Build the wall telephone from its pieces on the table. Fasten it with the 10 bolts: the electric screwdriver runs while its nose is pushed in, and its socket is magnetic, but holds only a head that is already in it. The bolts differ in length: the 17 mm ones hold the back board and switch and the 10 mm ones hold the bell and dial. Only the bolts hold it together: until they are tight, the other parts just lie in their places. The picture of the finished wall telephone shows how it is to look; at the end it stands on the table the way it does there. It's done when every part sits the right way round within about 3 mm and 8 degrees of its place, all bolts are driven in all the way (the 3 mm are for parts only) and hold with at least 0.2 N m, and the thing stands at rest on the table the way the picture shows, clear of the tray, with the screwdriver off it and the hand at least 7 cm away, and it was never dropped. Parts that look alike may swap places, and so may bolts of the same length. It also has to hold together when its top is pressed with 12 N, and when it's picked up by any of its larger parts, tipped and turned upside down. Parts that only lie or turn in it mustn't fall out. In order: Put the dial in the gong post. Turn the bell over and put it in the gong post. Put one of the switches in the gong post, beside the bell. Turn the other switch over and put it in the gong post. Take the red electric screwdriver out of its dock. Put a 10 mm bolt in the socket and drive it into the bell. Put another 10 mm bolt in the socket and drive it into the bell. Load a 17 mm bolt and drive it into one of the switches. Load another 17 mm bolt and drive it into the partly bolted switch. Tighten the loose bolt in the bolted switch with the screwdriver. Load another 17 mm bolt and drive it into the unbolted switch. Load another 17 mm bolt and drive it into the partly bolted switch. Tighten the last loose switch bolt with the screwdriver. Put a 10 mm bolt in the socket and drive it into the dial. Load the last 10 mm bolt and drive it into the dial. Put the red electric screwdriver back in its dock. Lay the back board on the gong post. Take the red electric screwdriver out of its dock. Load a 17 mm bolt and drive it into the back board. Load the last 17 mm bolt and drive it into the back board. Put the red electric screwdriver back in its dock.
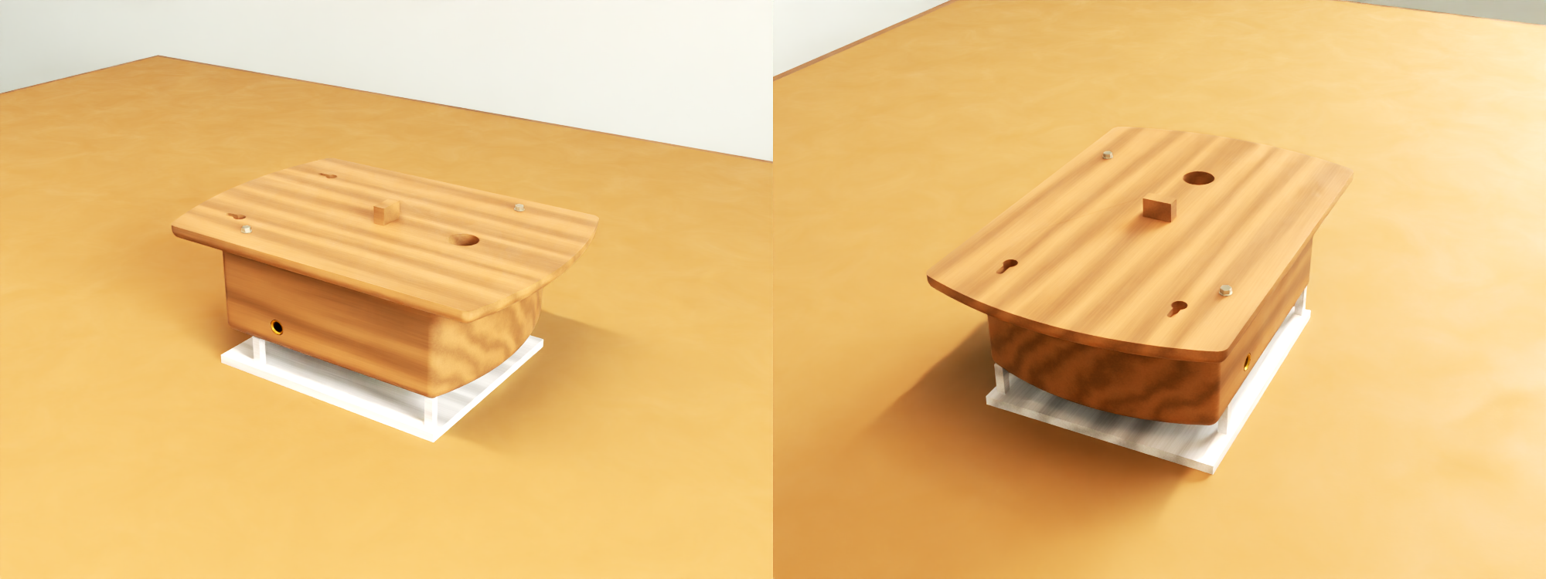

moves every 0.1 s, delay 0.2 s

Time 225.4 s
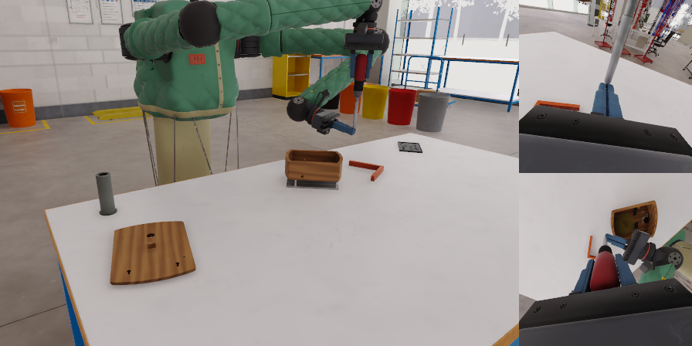C522 R576539553500600501400500510035e458501512 L577583551579522443442500419002e614513660

R498499500500473499500
R498499500500466499500
R498499500500462500500 L498498501
R498498500500461500500
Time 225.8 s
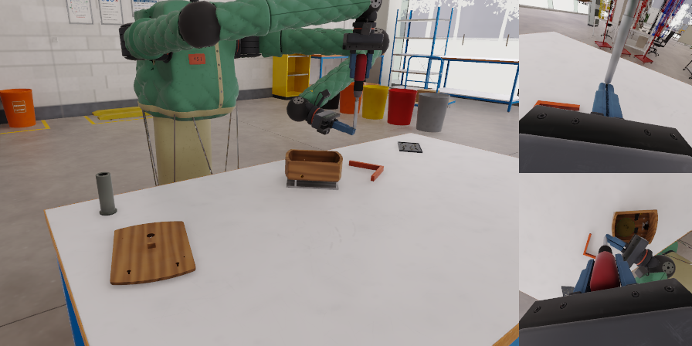C522 R575539552500600501401501488035e457502511 L577583551579522443442500419002e614513660

R498498500500461499500 L499498500
R498498500500462499500
R498498500500462499500
R498498501500466500500
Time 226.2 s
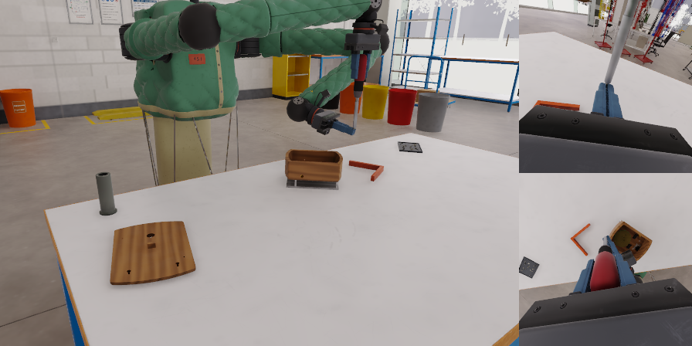C522 R575539552500600502424501435035e457503511 L577583551579522443442500419002e614513660

R498498501500474500500 L498498501
R498497501500491500500
R498497501500504500500
hold
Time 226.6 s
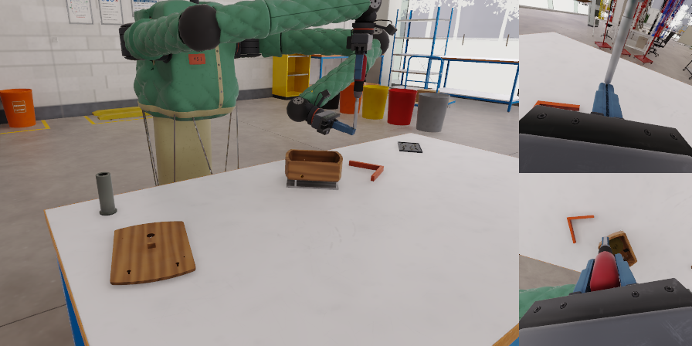C522 R575540551499600501465501406035e457503511 L577583551579522443442500419002e614513660

R498497500501502500500
hold
hold
hold
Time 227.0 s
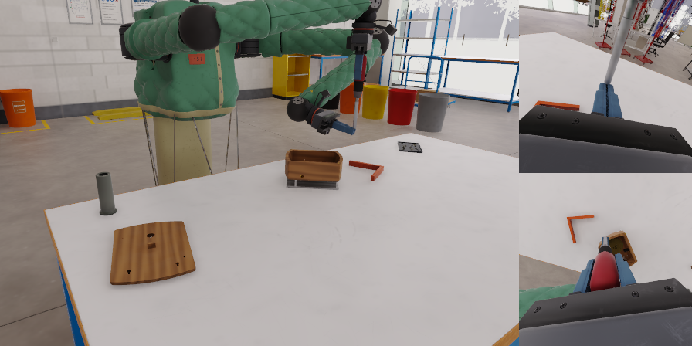C522 R575540551499600501462501408035e457503511 L577583551579522443442500419001e614513660

hold
hold
hold
hold
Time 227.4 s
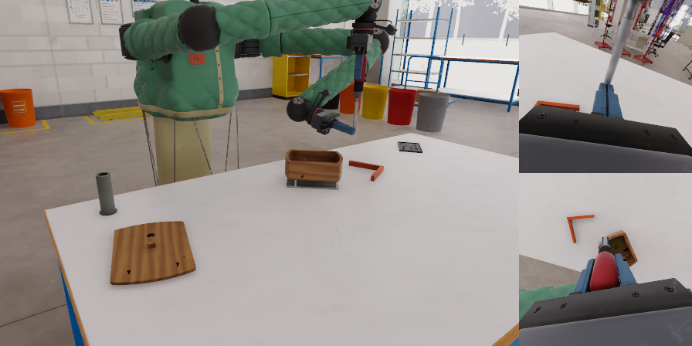C522 R575540551499600501461501408035e457504511 L577583551579521443442500419001e614513660

hold
hold
hold
hold
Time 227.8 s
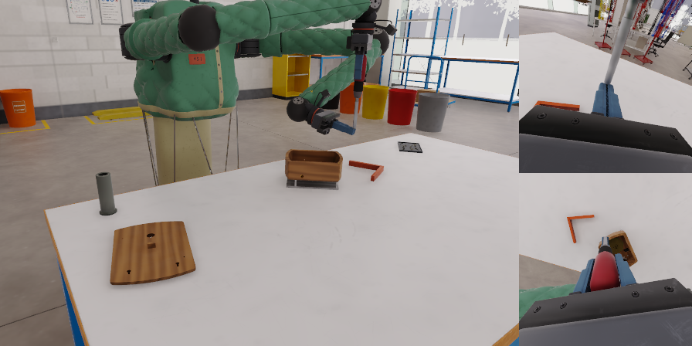C522 R575540551499600502461501408035e457504511 L577583551579522443442500419001e614513660

hold
hold
hold
hold
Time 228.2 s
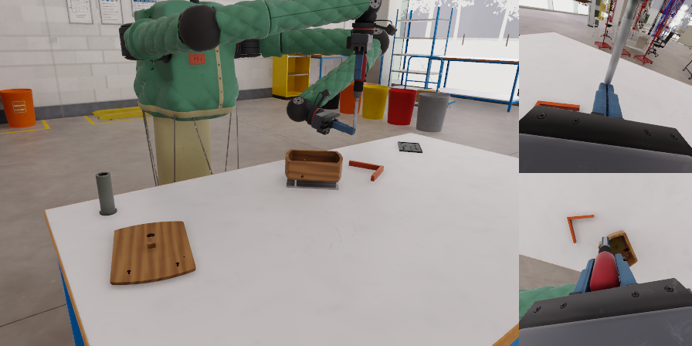C522 R575540551499600502461501408035e457504511 L577583551580522443442500419001e614513660

hold
hold
hold
hold
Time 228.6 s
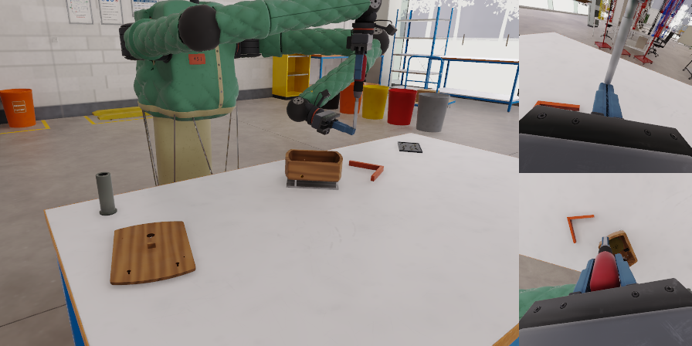C522 R575540551499600502461501408035e457504511 L577583551580522443442500419001e614513660

hold
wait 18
L499499500500500500514
L499499500500500500510
hold
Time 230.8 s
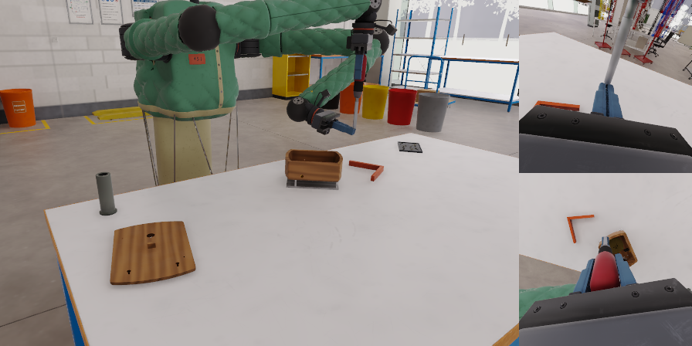C522 R575540551499600502461501408035e457504511 L577583551579522443442500419002e614513660

hold
R499498501
hold
hold
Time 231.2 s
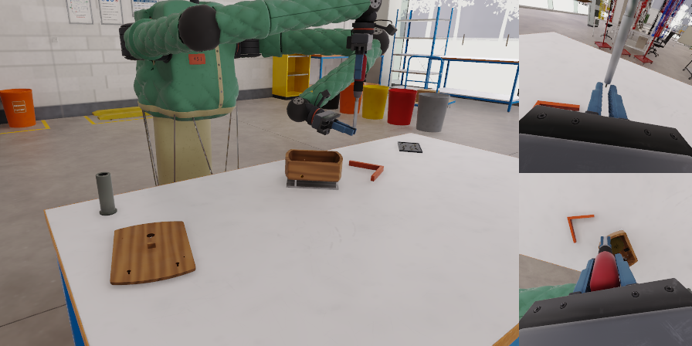C522 R575539551499600502461501408035e457504511 L577583551579522443442500419012e614514660

hold
L497499502
L495500504
R497496500 L497502510500498502497
R496494501 L502504518500496505500
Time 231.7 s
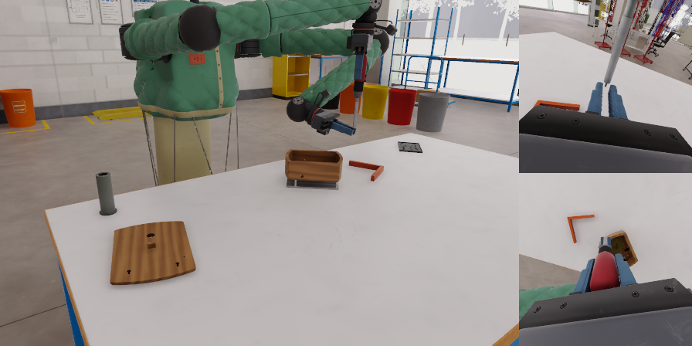C522 R575540551499600502461501408035e457504511 L576583552579522443442500419012e614514660

R491493502 L512507526500494508500
R482495503 L523509532501492511500e507504539
R472500503e484507489 L531511535501490514500
R461507504 L536512537501489516500
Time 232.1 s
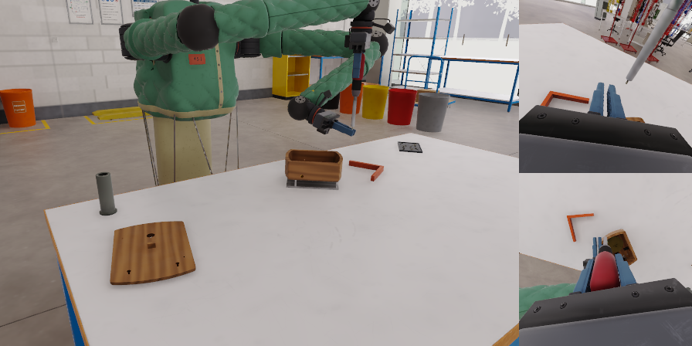C522 R573538551499600502461501408035e456503511 L580587560581529449448494415008e615516667

R454517504500500500500 L537514537501489516500e504503556
R452517503 L537510535501489515500
R451519504 L536511536501489516500
R451519506 L537511537501489516500e496499551
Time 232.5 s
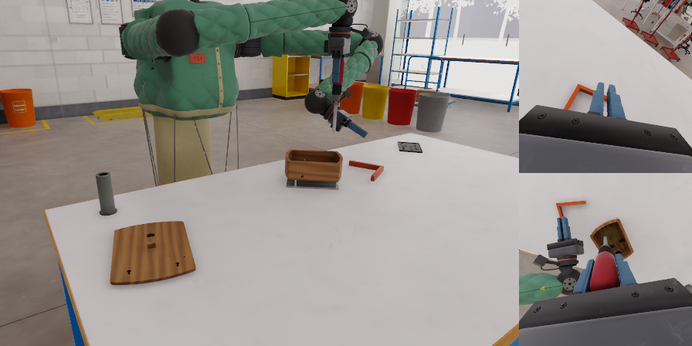C522 R556544553500600501461501408035e444507503 L596593577579549462465485408008e618517691

R455520507 L536511537501489516500
R461520506 L536512538501488516500
R470524504500500501500 L536512537501489515500
R481524501 L537510536501489515500
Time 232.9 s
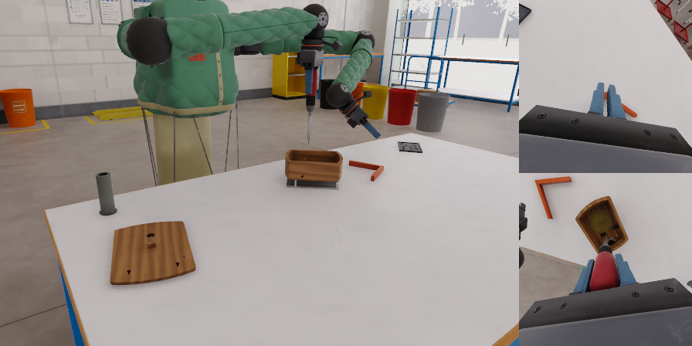C522 R536553555500600501461501408035e428512496 L613598593570567476486480403008e615516715

R488525501 L536510536501489516500
R492524501 L535511537501489516500
R495520501 L534510536501489516500
R496516501 L534510536501489516500
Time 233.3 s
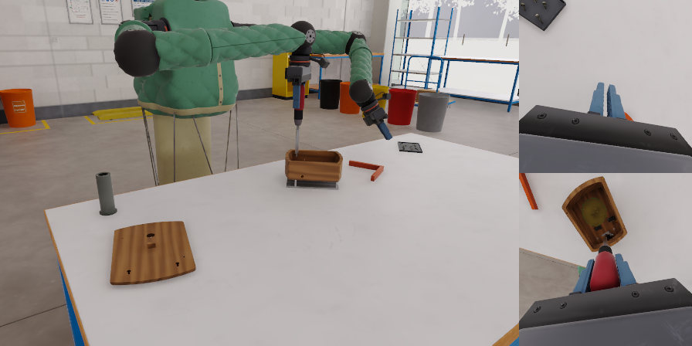C522 R529565556499600501461501408035e421519494 L629604610555583487508480402008e611516734

R497510500 L534509535501489516500
R497505500 L535510536501488516500
R497501500 L534509535501489515500
R498499500 L533508535501489515500
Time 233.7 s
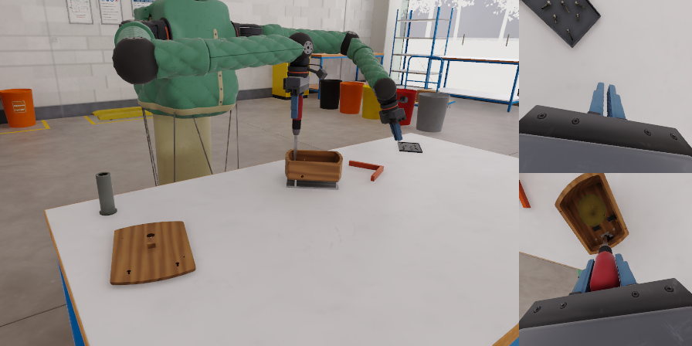C522 R528572556499600501461501408035e419523493 L645610626534594496529485405008e606516746

L532509534501489515500
L531510531501490514500
L525511524501492511500
L516513517501494507500
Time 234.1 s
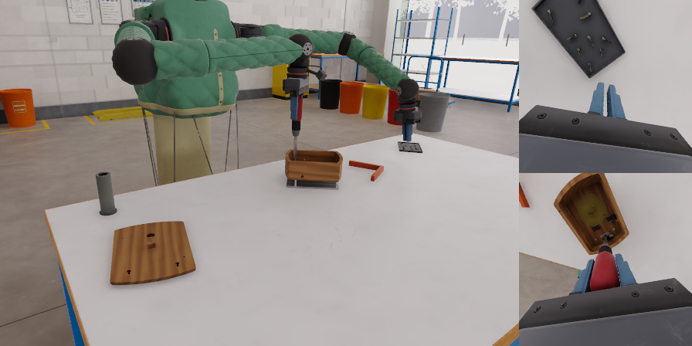C522 R528572556499600501461501408035e419524493 L660615641512599500546495412008e604517751

L508513510500497504500
L502509504
L499504502
L498500501
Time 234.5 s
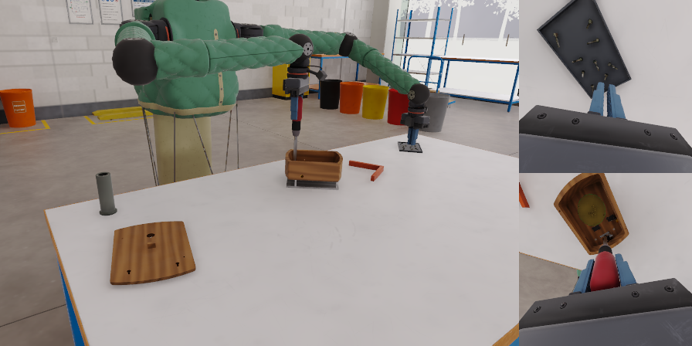C522 R528573556499600501461501408035e419524493 L666621648501600501553500415008e605518749

hold
L499498500
hold
hold
hold
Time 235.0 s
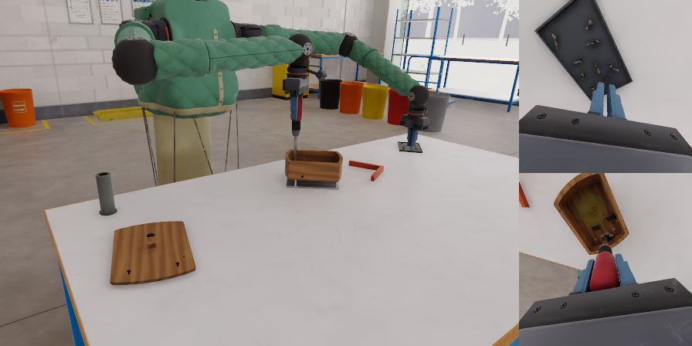C522 R528572556499600501461501408035e419524493 L666623648501600501553500415008e605518749

hold
hold
hold
hold
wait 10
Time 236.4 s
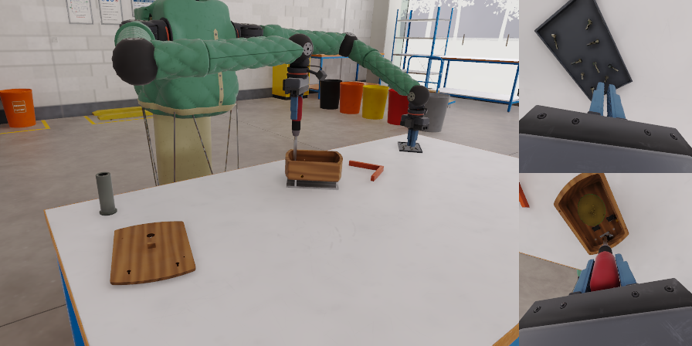C522 R528572556499600501461501408035e419524493 L666623648501600501553500415008e605518749

hold
hold
hold
hold
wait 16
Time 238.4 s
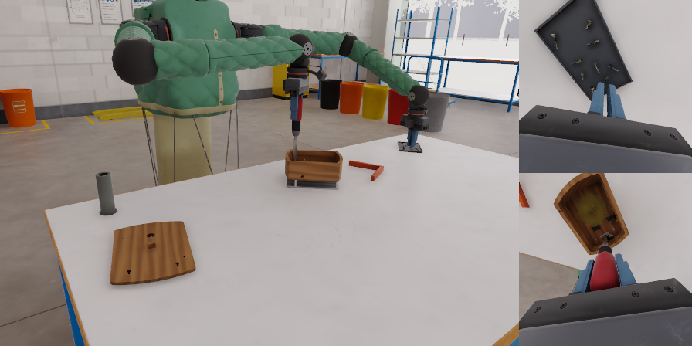C522 R528572556499600501461501408035e419524493 L666623648501600501553500415008e605518749

R498499500 L499500501
R499501500 L498504501
R499503500 L498507501
R499504500 L499507501
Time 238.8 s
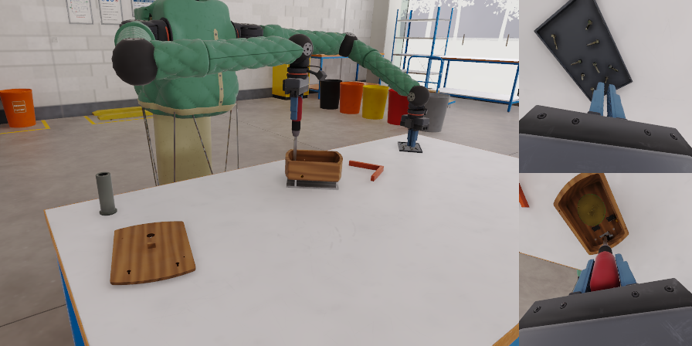C522 R527573555499600501461501408035e419524493 L666623648501600501553500415008e605518749

R499504500 L499506501
R499503501 L499504501
R498501501 L499501501
hold
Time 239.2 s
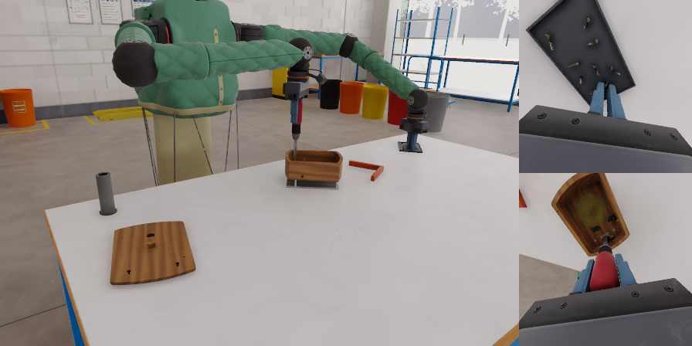C522 R528576555499600501461501408035e419525493 L666627648501600501553500415008e605519748

hold
hold
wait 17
L499499500500500499492
R499498500
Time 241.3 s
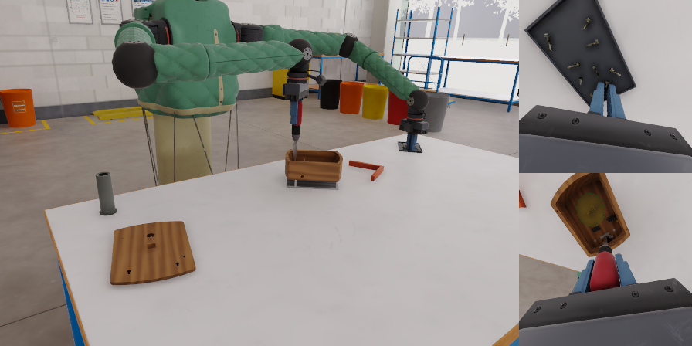C522 R528576556499600501461501408035e419526493 L666627649501600501553500415008e605519747

R499499500
R500500500
R499500500
R499500501
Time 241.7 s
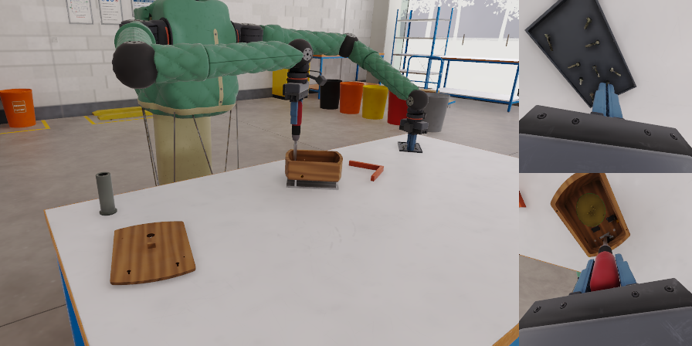C522 R528576555499600501461501408035e419526493 L666627649502600501553500415002e605519747

hold
hold
R498498500
hold
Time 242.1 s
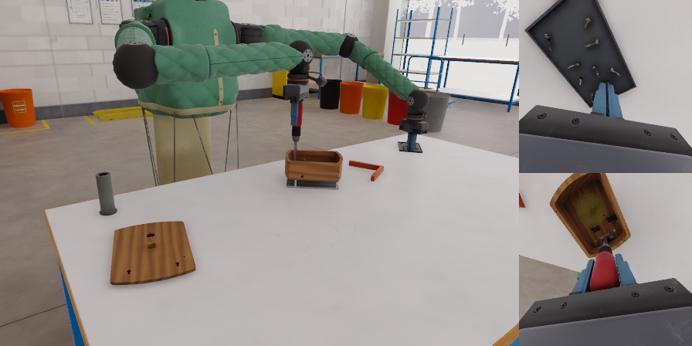C522 R528577556499600501461500408035e419527494 L666627649502600501553500415002e605519747

hold
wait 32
L499498500
R499499500 L498494500
R499500500 L497488500
